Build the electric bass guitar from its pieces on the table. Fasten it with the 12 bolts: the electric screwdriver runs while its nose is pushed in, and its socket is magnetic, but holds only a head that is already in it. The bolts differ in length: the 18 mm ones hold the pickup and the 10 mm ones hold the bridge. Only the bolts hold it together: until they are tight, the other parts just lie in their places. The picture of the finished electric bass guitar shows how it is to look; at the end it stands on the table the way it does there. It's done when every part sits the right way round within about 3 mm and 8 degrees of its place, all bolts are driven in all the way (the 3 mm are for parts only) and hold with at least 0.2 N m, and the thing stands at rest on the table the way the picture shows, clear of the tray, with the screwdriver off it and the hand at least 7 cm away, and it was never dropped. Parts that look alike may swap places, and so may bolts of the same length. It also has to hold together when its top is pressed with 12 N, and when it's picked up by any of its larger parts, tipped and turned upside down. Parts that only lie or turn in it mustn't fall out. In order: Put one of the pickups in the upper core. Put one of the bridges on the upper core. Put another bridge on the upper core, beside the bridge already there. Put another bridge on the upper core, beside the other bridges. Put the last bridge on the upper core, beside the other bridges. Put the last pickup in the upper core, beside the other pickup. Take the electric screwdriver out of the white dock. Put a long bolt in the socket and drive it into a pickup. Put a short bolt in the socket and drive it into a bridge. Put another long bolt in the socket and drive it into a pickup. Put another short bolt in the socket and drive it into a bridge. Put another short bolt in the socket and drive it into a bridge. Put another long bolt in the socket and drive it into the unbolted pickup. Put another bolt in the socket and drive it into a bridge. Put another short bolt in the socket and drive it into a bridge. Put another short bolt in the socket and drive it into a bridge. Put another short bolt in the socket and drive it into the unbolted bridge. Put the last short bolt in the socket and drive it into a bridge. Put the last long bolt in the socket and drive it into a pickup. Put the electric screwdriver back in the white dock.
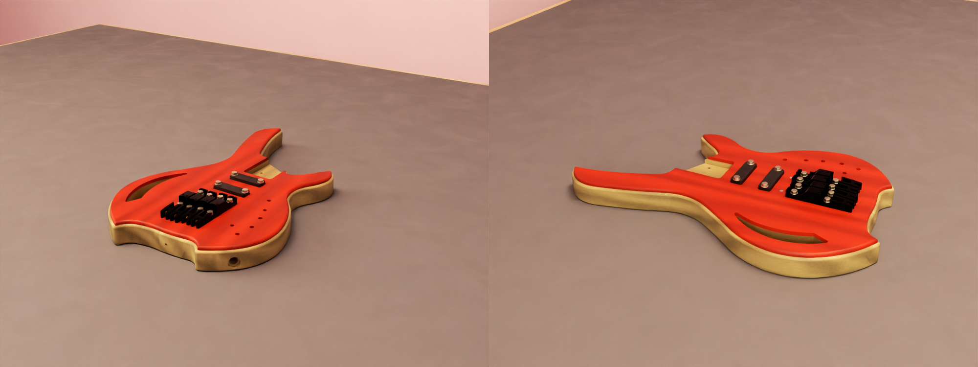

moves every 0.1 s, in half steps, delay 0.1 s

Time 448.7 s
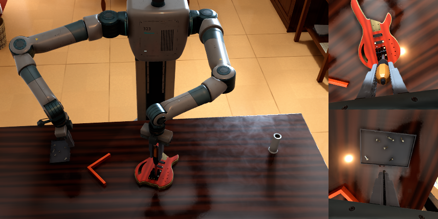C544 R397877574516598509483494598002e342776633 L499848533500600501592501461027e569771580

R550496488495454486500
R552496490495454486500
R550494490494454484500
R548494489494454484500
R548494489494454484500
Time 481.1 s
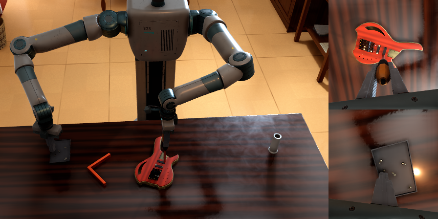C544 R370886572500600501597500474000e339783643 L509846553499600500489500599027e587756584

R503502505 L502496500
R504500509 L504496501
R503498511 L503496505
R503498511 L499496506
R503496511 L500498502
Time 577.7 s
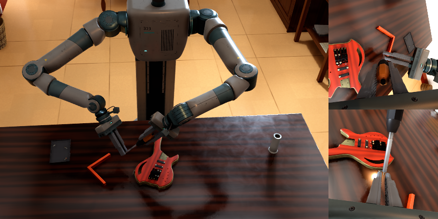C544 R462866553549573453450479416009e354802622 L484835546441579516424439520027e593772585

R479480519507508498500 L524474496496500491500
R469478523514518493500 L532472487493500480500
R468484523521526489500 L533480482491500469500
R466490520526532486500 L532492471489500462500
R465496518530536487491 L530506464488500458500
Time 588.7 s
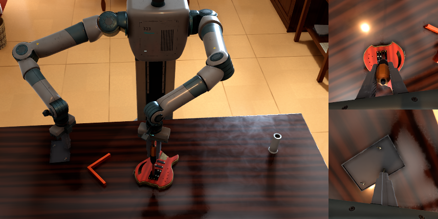C544 R388885577500600500553500585000e340790643 L496846534499600500403499526027e564754580

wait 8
R501500502
R500502502 L503498505
R500508502 L504498507
R500510502
R501510502 L501498504
R501506502 L500496500
R499502504 L502496500
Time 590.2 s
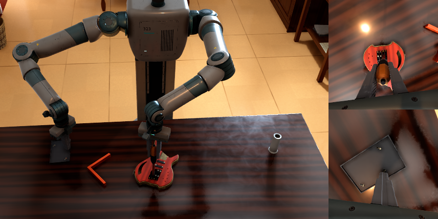C544 R387887577500600500553500585000e340791643 L496847534499600500403499526027e565754581

R496500507 L504496501
R494500509 L503496503
R494498509 L501496504
R494498509 L500496502
R492498508 L500496500
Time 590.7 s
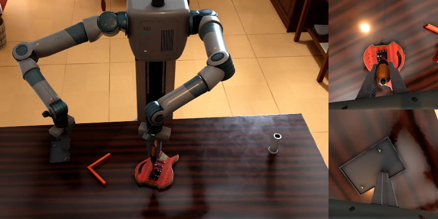C544 R386887578500600500553500585000e340790644 L496847534499600500403499526027e565754581

R492498506 L502498500
R492498506 L503498505
R494498507
R494498507
R494498507
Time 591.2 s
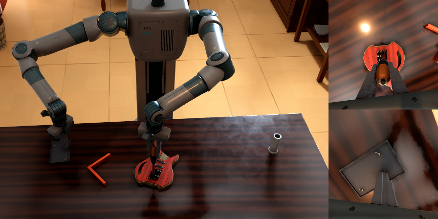C544 R385887579500600500553500585000e339789645 L496847534499600499403499526027e565754581

R494498507
R497496505
R499494504
R502492500
R504492499500500500514
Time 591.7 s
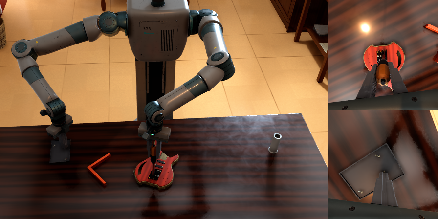C544 R383887580500600500553500585000e339788646 L496847534499600499403499526027e565754581

R504492501500500500510
R504492501
hold
hold
hold
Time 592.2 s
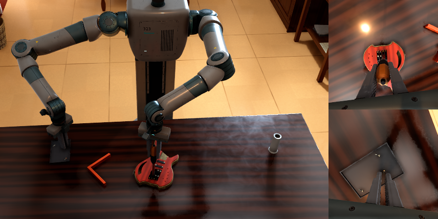C544 R384886580500600500553500585010e339788646 L496847534499600499403499526027e565754581

hold
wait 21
R501498502500502502500 L501500502
R501502502500508502500 L501502502
R504506501500510500500 L501506502
R502510500500508500500 L501510502
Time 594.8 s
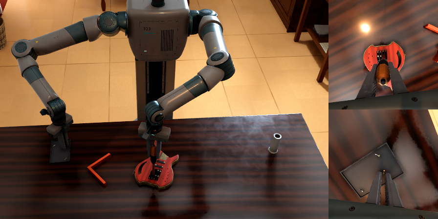C544 R384886580500600500555500584010e339789646 L496847534499600500403499526027e565754581

R502510500 L501512502
R500508500
R500506500
hold
hold
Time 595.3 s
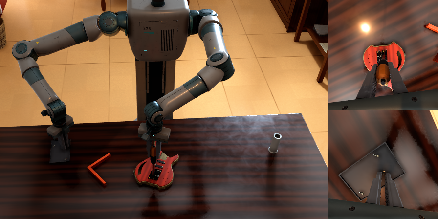C544 R384888580500600500557500582010e339790645 L496847534499600499403499526027e564755580

R501500502500500500490
hold
hold
hold
hold
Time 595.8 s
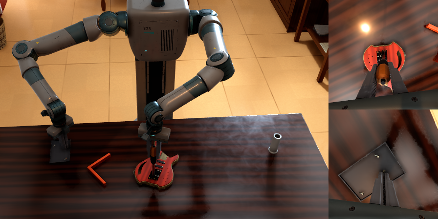C544 R384888580500600500557500582002e339790645 L496847534499600500403499526027e564755580

hold
L501506502
hold
L501508502
hold
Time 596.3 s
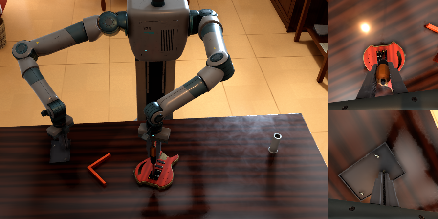C544 R384888580500600500557500582002e339790645 L496848534499600500403499526027e564755580

hold
hold
hold
hold
L501506502
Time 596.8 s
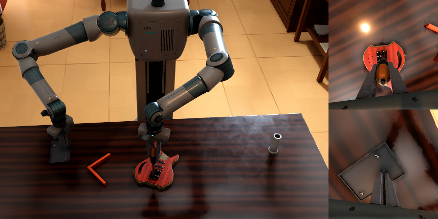C544 R384888580500600500557500582002e339790646 L496848534499600500403499526027e564755580

L501508502
hold
hold
L501508502
hold
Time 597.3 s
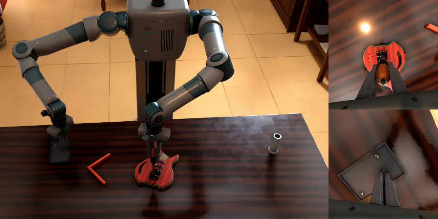C544 R384888580500600500557500582002e339790646 L496848534499600500403499526027e564755580

hold
hold
hold
hold
hold
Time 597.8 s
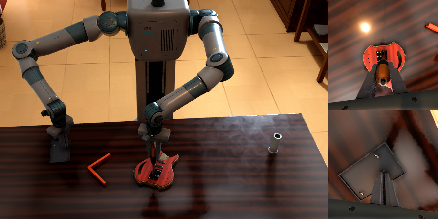C544 R384888580500600500557500582002e339790646 L496848534499600500403499526027e564755580

hold
hold
hold
hold
hold
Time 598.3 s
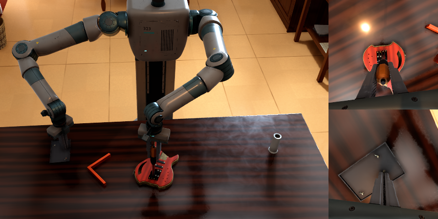C544 R384888580500600500557500582002e339790646 L496848534499600500403499526027e564755580

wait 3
L501502502
L501496502
L501494502
hold
hold
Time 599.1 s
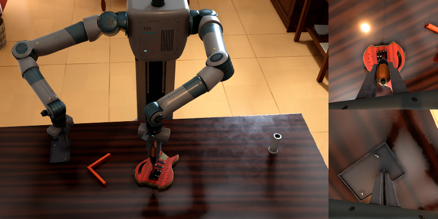C544 R384888580500600500557500582002e339790646 L496848534499600500403500526027e564755580

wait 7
R502496500500498500500
R504484501500492498500
R508472500501482496500
R517464498501470494500
R526464496502460492500
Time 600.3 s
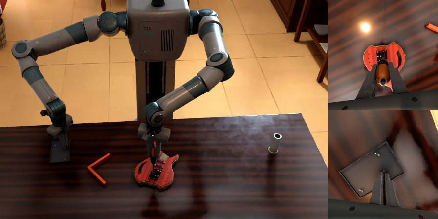C544 R385885579502600501550499587002e339788646 L496848534499600500403500526027e564755580

R534470496504454491500
R539474493503452488500
R541478492503452488500
R544480490501452488500
R546484489501452488500 L501498502
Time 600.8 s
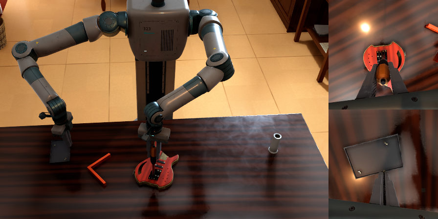C544 R392880578509600505517494598002e340789642 L496848534499600500403499526027e564755580

R546486489501452488500
R546490489499452487500
R546492491499452487500
R546494491497452487500
R548494491497452487500
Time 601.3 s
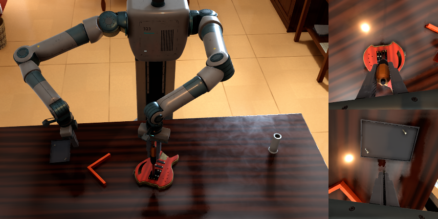C544 R402878575515598509482494598002e343793637 L496848534499600500403499526027e564755580

R548494489495452486500
R548494489495452486500
R548494489496452484500
R548494489496454484500
R548496491494454484500e520514468
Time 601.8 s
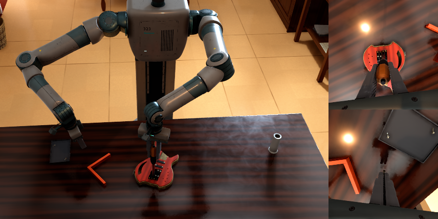C544 R412877572522597512449501586002e347797632 L496848534499600500403499526027e564755580

R546496491494454484500
R546496491492454484500
R546494489492454484500
R546496489492454484500
R547496487492454484500
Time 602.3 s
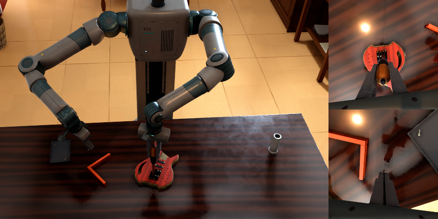C544 R421877570529595516424512564002e350799626 L496848534499600500403499526027e564755580

R547496487490456483500
R548494487490456481500
R548494487488456481500
R550494490488456481500
R548496489488456481500
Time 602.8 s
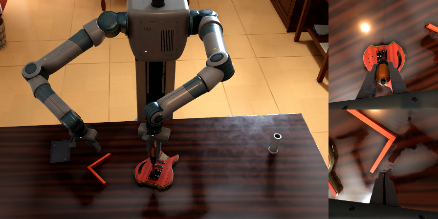C544 R431876567535592520410527535002e355803621 L496848534499600500403499526027e564755580

R548498489486456480500
R546498489486456480500
R544498488486456480500
R545498486484458480500
R547496487484458480500
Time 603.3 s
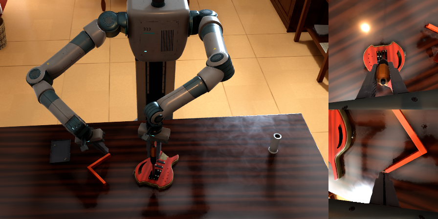C544 R440876564541588524409542502002e361807616 L496848534499600500403499526027e564755580

R546494489484458480500
R546494489483458479500
R546492489483458479500
R548492491483460477500
R546494491483460477500
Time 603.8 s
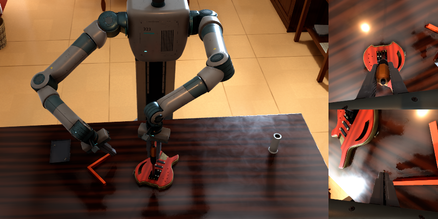C544 R450875562547584527421554470002e367811611 L496848534499600500403499526027e564755580

R546496489481460477500
R546496489481460477500
R548494487481462477500
R548494487479462476500
R548494487479462476500
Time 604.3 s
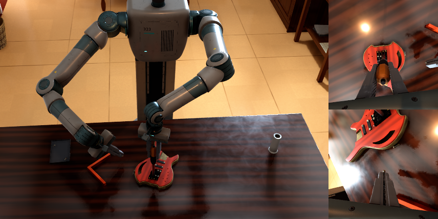C544 R459875559553579530444559442002e373815607 L496848534499600500403499526027e564755580

R548496489479462476500
R546496491479462476500
R546496491477464476500
R546496491477464476500
R548496491475464475500
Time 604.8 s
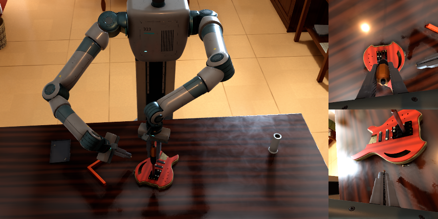C544 R468874556558575533473556422002e381818603 L496848534499600500403499526027e564755580

R546496491475464475500
R546496491476466473500
R544496488476466473500
R546496489476466473500
R547498487475468475500
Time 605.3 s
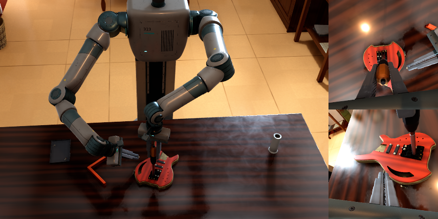C544 R478874554562569536505543410002e388822600 L496848534499600500403499526027e564755580

R546498489474468473500
R544500488474468473500
R544502488472468472500
R546504489472470472500
R544508488472470472500
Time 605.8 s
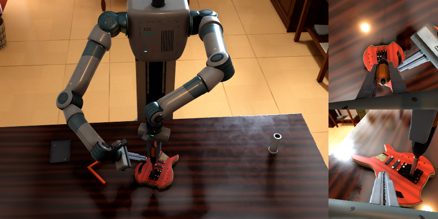C544 R487874551567563539533522408002e397825597 L496848534499600500403499526027e564755580

R539510491473472475500
R531516493477476478500
R521520497480482483500
R512522501488488489500
R508518502
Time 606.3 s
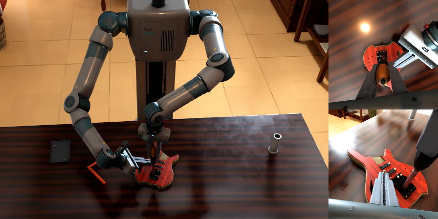C544 R493878549570559541550501413002e405828596 L496848534499600500403499526027e564755580

R503514503
R503510503
R501506502
hold
R501502502
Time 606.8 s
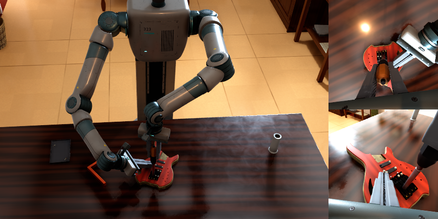C544 R493880549570558541551500414002e406829596 L496848534499600500403499526027e564755580

hold
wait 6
L501484502500500502500
L501464504501500504500
L497448505504500516500
L493444511508500527500
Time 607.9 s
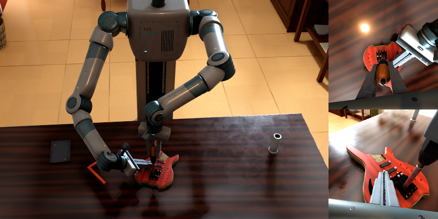C544 R493880549570558541551500414002e406829596 L495843534497600500404497526027e566753581

R495488503501502502500 L493460511508500527500
R485472500505504505500 L498476508505500520500
R463454501512506511500 L495480511505500520500
R437448505519510515500 L489474520507500529500
R415448510526512521500 L485466529509500537500
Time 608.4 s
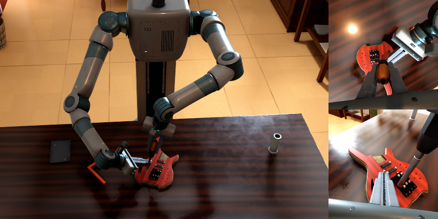C544 R488875549568560542547507412002e402826596 L494838536479598505406478525027e576755582

R405454516529514524500 L485464535512500544500
R403458515531514524500 L484468539513500547500
R405464516529514524500 L482470539513500547500
R416472514526514521500 L479478536512500544500
R431480514520510519500 L478488530509500537500
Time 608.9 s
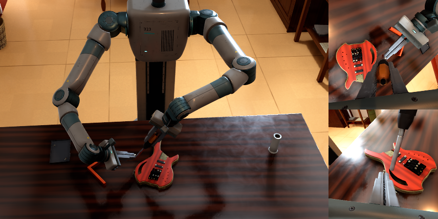C544 R468867551563562547534532412002e390819597 L490832543450585513418448522027e592764585

R452486511513508514500 L480500522506500526500
L484508515
L487512509
L490508506
L494506507
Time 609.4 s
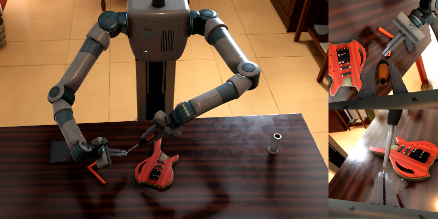C544 R462866552561562549529539413002e387817598 L486833546440579515424438521027e595771586

R501496502
hold
hold
R501498502
hold
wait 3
